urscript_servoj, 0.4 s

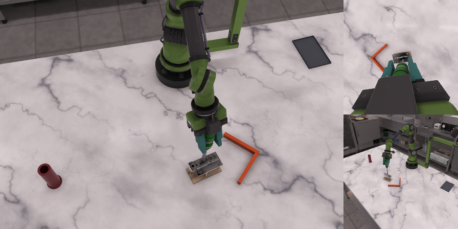R joints 24 6 23 110 -9 53 -34, 422 -1 210, 33 9 -94, 25 -97 0, 39. Camera 816 -187 1096, -49 10 -86, 20 98 0
servoj([0.4252, 0.1035, 0.3946, 1.9147, -0.1627, 0.9280, -0.5890])
rq_move(149)

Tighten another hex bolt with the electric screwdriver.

servoj([0.4207, 0.0964, 0.3972, 1.9261, -0.1615, 0.9210, -0.5800])
rq_move(251)
